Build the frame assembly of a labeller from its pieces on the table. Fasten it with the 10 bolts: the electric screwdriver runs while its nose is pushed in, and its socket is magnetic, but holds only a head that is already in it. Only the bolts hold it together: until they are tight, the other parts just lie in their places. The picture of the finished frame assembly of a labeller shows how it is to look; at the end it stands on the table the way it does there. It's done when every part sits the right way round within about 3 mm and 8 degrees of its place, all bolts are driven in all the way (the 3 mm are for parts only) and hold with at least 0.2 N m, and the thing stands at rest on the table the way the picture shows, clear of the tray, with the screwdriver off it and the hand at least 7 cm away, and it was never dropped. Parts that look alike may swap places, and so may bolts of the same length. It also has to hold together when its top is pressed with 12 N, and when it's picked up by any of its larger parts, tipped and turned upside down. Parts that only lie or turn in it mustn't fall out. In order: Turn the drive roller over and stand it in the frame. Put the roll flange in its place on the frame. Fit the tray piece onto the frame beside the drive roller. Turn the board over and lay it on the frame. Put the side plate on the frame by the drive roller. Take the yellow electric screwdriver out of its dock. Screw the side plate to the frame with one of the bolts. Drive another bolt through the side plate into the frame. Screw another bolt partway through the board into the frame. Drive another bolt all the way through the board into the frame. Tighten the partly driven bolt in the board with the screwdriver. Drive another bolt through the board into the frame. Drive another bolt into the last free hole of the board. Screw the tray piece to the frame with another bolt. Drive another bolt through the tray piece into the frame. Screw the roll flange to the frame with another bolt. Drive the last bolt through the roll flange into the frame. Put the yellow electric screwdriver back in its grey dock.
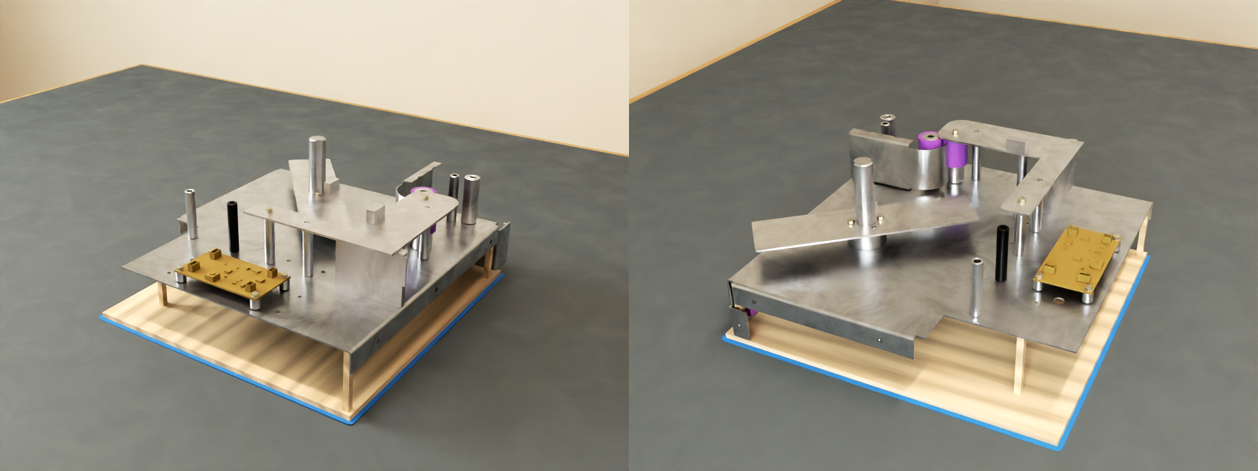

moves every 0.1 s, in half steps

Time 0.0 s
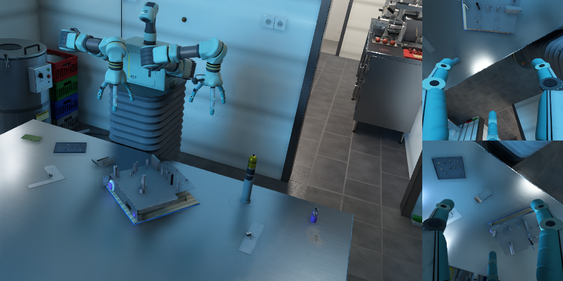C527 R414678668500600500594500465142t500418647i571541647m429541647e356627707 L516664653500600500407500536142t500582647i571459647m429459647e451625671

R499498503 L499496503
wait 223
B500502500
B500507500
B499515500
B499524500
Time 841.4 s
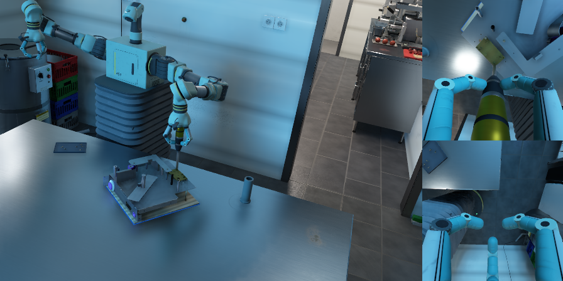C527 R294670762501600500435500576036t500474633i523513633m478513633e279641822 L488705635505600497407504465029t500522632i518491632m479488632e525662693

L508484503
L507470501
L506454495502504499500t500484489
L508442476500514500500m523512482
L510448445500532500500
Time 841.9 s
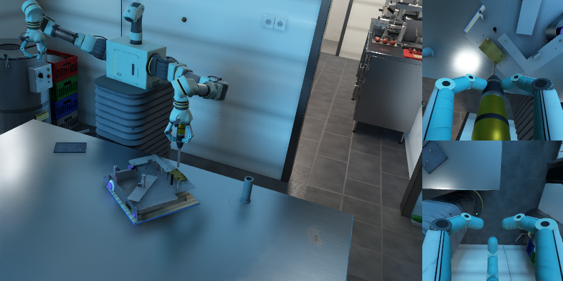C527 R295669761500600500435500576036t500474633i523513633m478513633e279641823 L490700633505600498406504467028t500522632i518491632m479488632e524660691

L513464417501546502500e442466454
L515486400503554501500
L514502407501548502500
L511512435498536501500
L506512465498520501500
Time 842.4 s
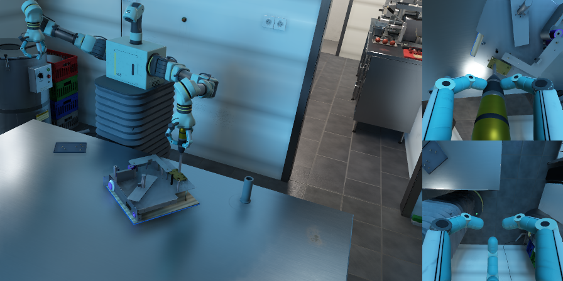C527 R295670761500600500435500576036t500474633i523513633m478513633e279641823 L492697616503600499400503497028t500522632i518491632m479488632e512655682

hold
L502500499
hold
hold
hold
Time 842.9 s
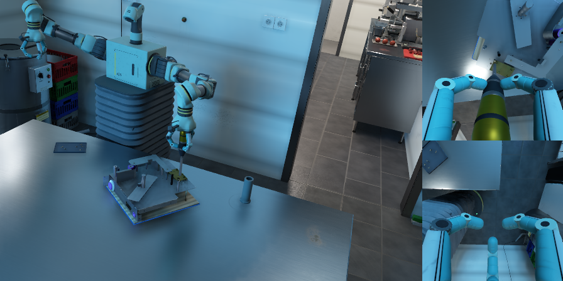C527 R295669761500600500435500576036t500474633i523513633m478513633e279641823 L493699613503600498400503503028t500522632i518491632m479488632e510655681

hold
hold
hold
hold
hold
hold
hold
hold
hold
hold
Lm522513482
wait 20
Li478511482
hold
hold
hold
hold
hold
hold
L496498502
L496500500498502501500
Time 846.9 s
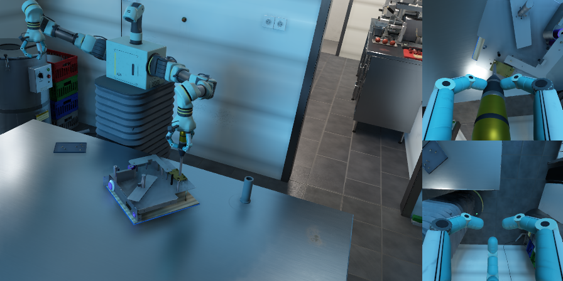C527 R295670761500600500435500576036t500474633i523513633m478513633e279641823 L493699613503600498400503503028t500522632i518491632m479488632e510655681

L495504498
L495506498
L497506499498500501500
L496504500
L498500501
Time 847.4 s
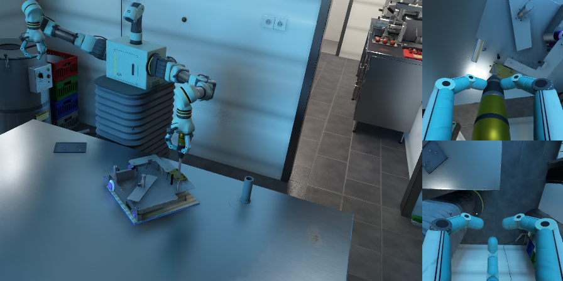C527 R295670761500600500435500576036t500474633i523513633m478513633e279641823 L492701612502600497400502503028t500522632i518491632m479488632e510656681

hold
hold
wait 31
L502498504
L502502504
L500504504
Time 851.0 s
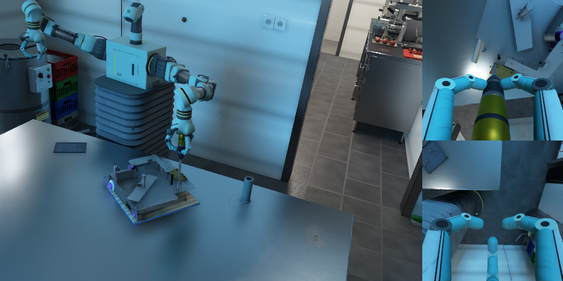C527 R295670761500600500435500576036t500474633i523513633m478513633e279641823 L492702612502600497400502503028t500522632i518491632m479488632e510657681

L497506504m523512482
L497506504
L499506503
L499494503
hold
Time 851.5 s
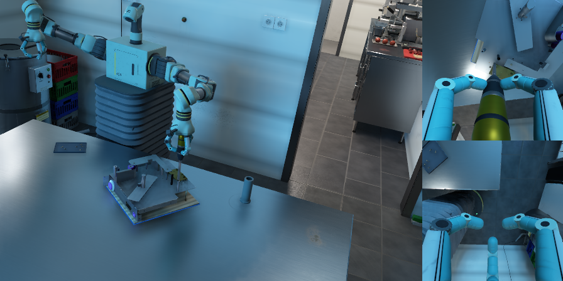C527 R295670761500600500435500576036t500474633i523513633m478513633e279641823 L492703612502600497400502503028t500522632i518491632m479488632e510658681

L501494502
hold
hold
hold
hold
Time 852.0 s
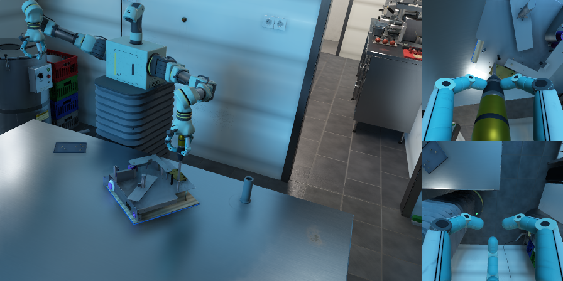C527 R295670761500600500435500576036t500474633i523513633m478513633e279641823 L492703612502600497400502503028t500522632i518491632m479488632e510657681

hold
hold
hold
hold
hold
hold
hold
hold
hold
hold
Lt500484488
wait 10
Lm522513482
hold
hold
hold
hold
L499496503
L499498503500494500500
L501500502500484500500
L501500502500474500500
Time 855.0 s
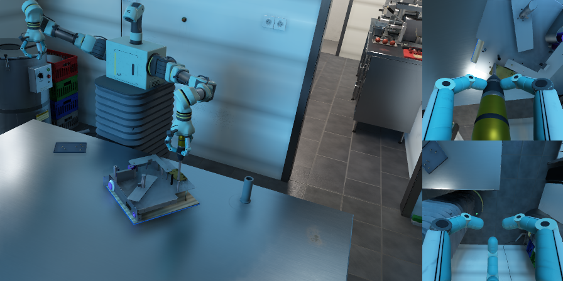C527 R295670761500600500435500576036t500474633i523513633m478513633e279641823 L492703612502600497400502500028t500522632i518491632m479488633e510658681

L504500503500468500500
L505500504500464500500
L503500505500464500500
L501498506499464498500
L499498507499466498500
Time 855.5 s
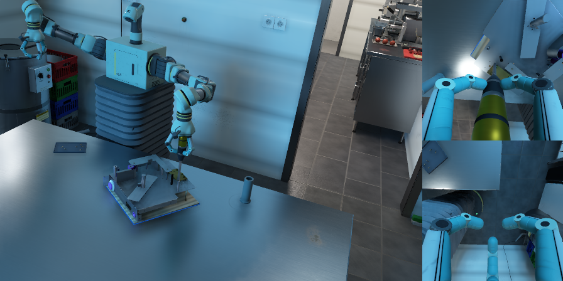C527 R295670761500600500435500576036t500474633i523513633m478513633e279641823 L492704612502600497403502476028t500522632i518491632m479488632e510658681

L499500507500466500500
L498498505500466500500
L497498504500466500500
L496498502500466500500
L496498500502466499500
